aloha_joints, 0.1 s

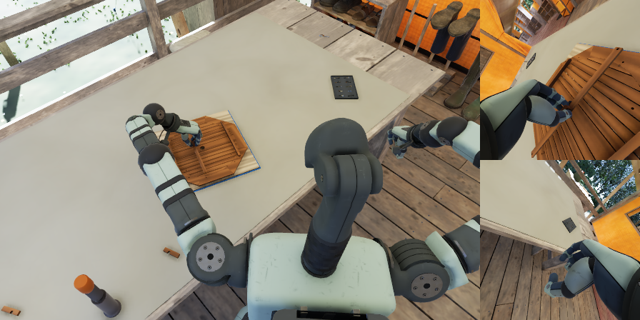R joints 147 59 41 115 53 -1 -47, 502 -288 152, 0 1 -100, 98 17 0, 17, tips 14 19 91, 14 60 91, 6 37 62, -8 34 55. L joints 105 35 -2 37 -64 -55 -44, 586 363 57, 2 -2 -100, -39 92 -3, 4, tips 12 -29 104, 18 -46 105, 3 -46 106, -10 -40 102. Torso joints 599. Base. Camera -213 113 994, 61 7 -79, 6 -100 -4
[1.830, 0.609, -0.037, 0.645, -1.113, -0.954, -0.776, 0.05, 0.012, -0.029, 0.104, 0.018, -0.046, 0.105, 0.003, -0.046, 0.106, -0.010, -0.040, 0.102, 2.569, 1.031, 0.721, 2.007, 0.918, -0.016, -0.827, 0.21, 0.014, 0.019, 0.091, 0.014, 0.060, 0.091, 0.006, 0.037, 0.062, -0.008, 0.034, 0.055, 0.599, 0.000, 0.000, 0.000]

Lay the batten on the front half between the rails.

[1.777, 0.616, 0.018, 0.610, -1.079, -0.974, -0.808, 0.00, 0.013, -0.034, 0.103, 0.017, -0.044, 0.104, 0.004, -0.044, 0.105, -0.010, -0.040, 0.102, 2.568, 1.031, 0.721, 2.007, 0.918, -0.016, -0.827, 0.22, 0.014, 0.018, 0.091, 0.014, 0.060, 0.091, 0.006, 0.037, 0.062, -0.008, 0.033, 0.056, 0.599, 0.000, 0.000, 0.000]
